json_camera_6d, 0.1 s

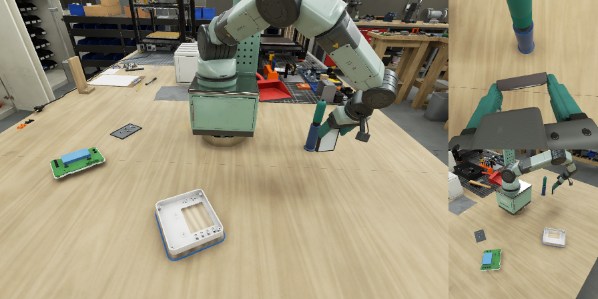R 364 -60 780, -11 40 91, 98 -9 16, 68. Camera 534, 2 -82 -57
{"arm": {"position": [0.364, -0.060, 0.780], "rotation": [-0.149, -0.910, 0.388, 0.983, -0.095, 0.156], "gripper": 0.068}}

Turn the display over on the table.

{"arm": {"position": [0.323, -0.043, 0.793], "rotation": [-0.127, -0.967, 0.221, 0.983, -0.093, 0.156], "gripper": 0.066}}
